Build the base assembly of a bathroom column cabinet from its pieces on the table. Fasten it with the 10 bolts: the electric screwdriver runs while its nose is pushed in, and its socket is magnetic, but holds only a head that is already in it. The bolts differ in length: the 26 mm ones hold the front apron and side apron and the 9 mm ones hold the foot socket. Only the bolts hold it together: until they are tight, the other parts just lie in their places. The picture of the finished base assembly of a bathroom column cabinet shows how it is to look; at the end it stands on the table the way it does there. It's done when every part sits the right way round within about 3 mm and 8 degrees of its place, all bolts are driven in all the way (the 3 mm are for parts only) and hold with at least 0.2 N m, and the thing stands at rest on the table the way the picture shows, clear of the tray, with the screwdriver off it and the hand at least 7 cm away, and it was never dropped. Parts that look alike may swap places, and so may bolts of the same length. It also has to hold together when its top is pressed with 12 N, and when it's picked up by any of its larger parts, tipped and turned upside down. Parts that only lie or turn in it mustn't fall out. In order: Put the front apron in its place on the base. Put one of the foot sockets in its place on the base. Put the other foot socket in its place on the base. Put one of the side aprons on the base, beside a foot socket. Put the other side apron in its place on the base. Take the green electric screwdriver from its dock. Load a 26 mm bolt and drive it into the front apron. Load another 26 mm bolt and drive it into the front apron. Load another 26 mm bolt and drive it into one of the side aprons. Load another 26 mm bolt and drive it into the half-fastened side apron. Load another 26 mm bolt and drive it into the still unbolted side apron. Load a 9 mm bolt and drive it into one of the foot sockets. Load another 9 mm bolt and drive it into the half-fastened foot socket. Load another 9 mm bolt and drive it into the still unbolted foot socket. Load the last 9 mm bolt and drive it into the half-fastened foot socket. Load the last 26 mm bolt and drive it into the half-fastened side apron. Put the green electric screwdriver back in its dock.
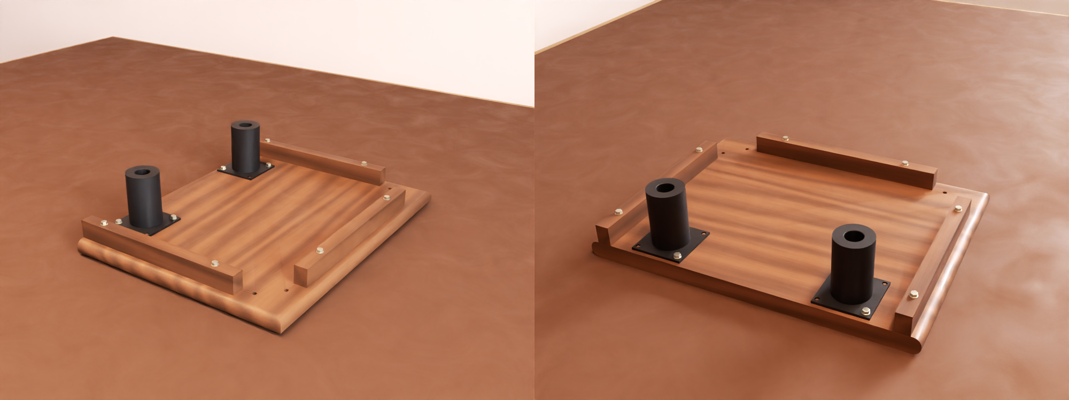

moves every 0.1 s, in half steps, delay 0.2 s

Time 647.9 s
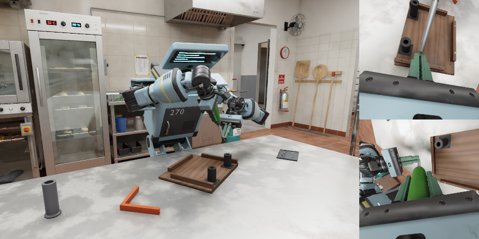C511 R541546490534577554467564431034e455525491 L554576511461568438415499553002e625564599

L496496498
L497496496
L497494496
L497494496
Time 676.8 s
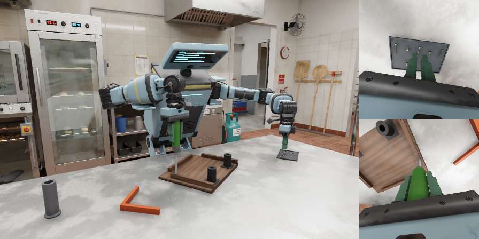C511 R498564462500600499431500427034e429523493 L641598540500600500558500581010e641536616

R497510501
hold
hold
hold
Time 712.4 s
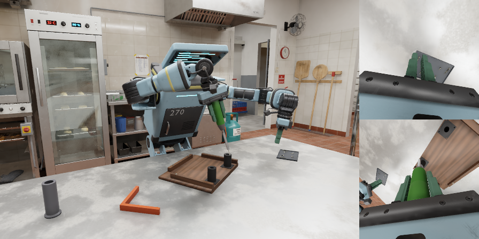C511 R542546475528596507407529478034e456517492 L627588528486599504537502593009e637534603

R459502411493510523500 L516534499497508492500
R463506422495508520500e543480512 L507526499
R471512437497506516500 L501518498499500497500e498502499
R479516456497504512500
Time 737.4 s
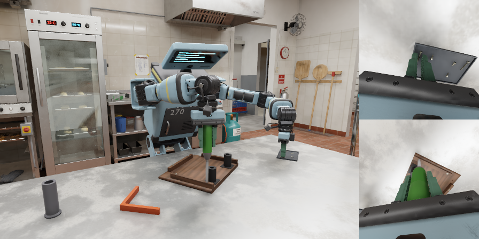C511 R527564444500600500401500488034e468520493 L633604527499600500550500587009e636540603

hold
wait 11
L501502498
L502504496
L501506498
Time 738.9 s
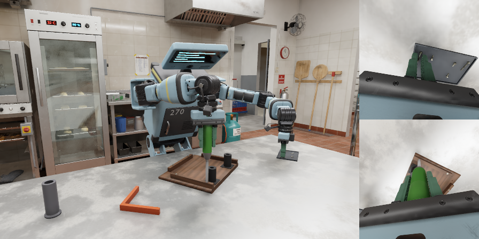C511 R527564444500600500401500488034e468520493 L633605527500600500550500587009e636540603

L500508500
L502508501
L502508501
L503510504
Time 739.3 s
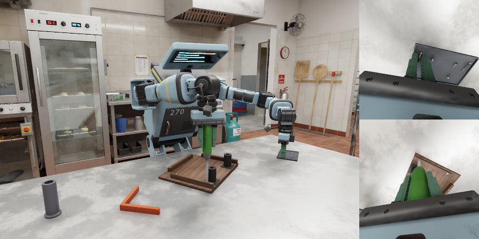C511 R527564444500600500401500488034e468520493 L633606526500600500550500587009e636541603

R499512497
L505510504
hold
L504510506
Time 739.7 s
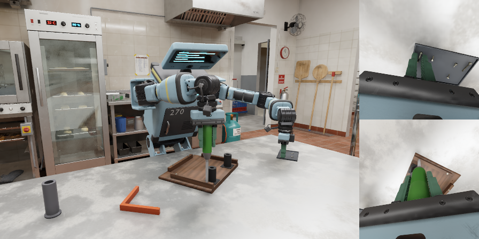C511 R526564444501600500401501488034e468520493 L633606527499600499550501587010e636541603

L505510507
L505510507503498499500
hold
hold
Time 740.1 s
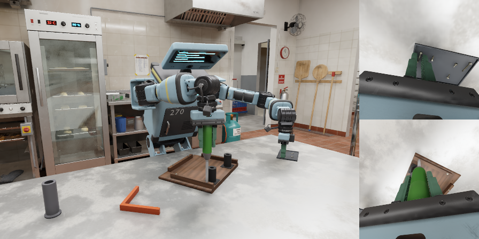C511 R526565444501600500401501488034e468520493 L634606527499600499550501587011e636541604

hold
L505510507504500497497
hold
L504510506503500499497
hold
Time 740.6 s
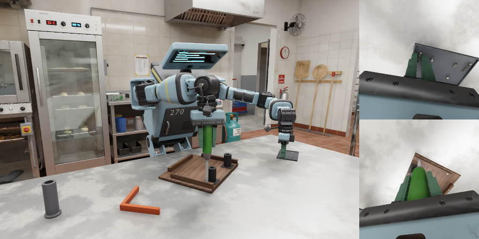C511 R526565444501600500401501488034e468520493 L634606527499600499549501587006e636541604

hold
hold
hold
hold
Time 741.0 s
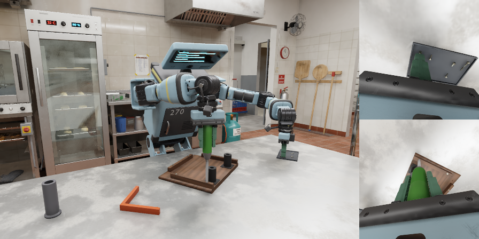C511 R527564444500600499401500488034e468520493 L634605527500600499549501587000e636541604

hold
hold
hold
Le471608504
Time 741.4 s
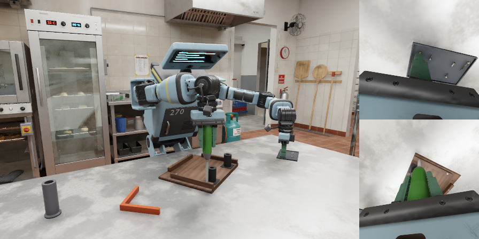C511 R527564444501600500401500488034e468520493 L634605527500600499549501587000e636541604

hold
hold
hold
hold
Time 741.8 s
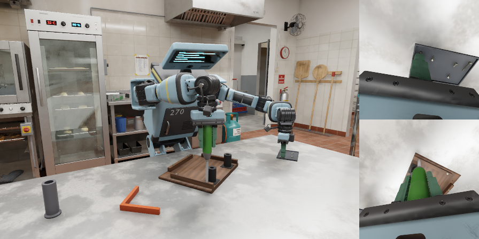C511 R527565444501600500401501488034e468520493 L633605527500600499550501586000e634551604

hold
hold
hold
hold
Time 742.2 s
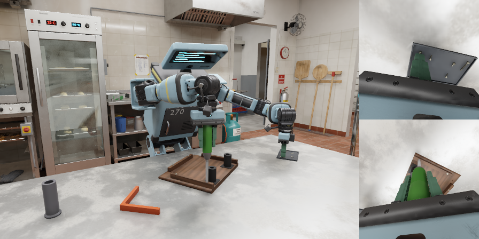C511 R526564444501600500401501488034e468520493 L634605527500600499549501587000e633554605

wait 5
L500510500503500499509
hold
L500512500500500500500
hold
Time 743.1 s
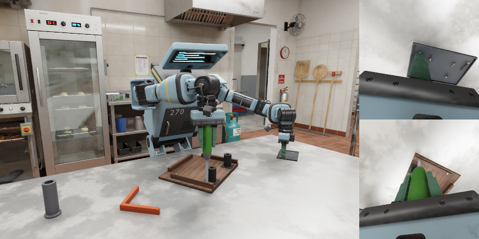C511 R527564444501600500401501488034e468520493 L634605527500600500549500587003e633554604

L502508501
L502506501
L502502501
L503494499502500501505
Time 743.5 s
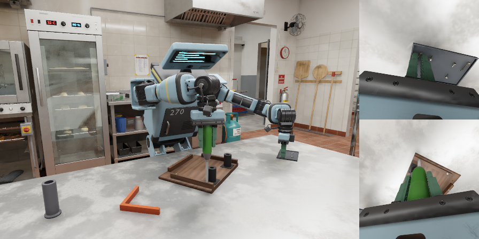C511 R527564444501600500401501488034e468520493 L634606527500600499550501587008e633554605

L501484498
L499468497
L498456499501500498497
L500460500
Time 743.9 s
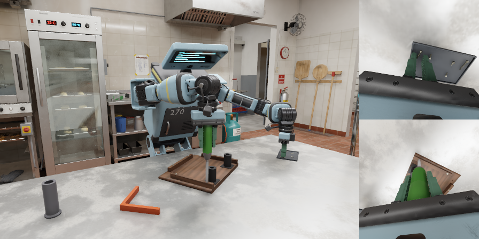C511 R527565444500600500401500488034e468520493 L634604527499600500550500587013e633553604

L501474498500498500500
L501494498
L500512500
L500520500
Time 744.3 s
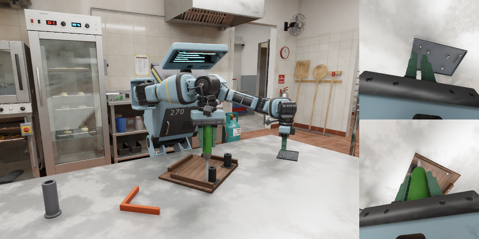C511 R527564444500600500401500488034e468520493 L634596527500600500549500587010e634550604

L502518501
hold
L500504500
hold
